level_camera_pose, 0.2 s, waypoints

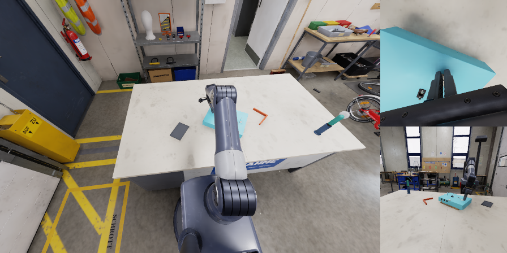R 185 761 708, 19 98 5, -25 1 97, 6. Base. Head -6 54. Camera 843, 0 81 59, 100 0 0
R546690427519598505475501597006 B500500500 E500500

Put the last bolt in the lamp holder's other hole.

R546691427519598505475500597004
